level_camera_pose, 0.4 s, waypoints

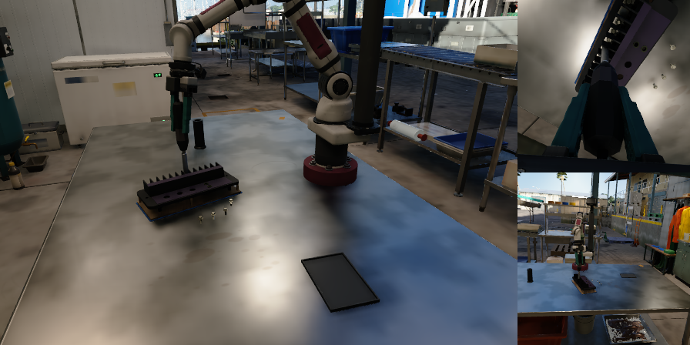R -222 279 962, -11 98 -16, 82 0 -57, 33. Camera 480, -1 40 92, 100 2 0
R444570491489598484582500443033

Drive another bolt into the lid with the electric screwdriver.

R444570491489598485582500443000
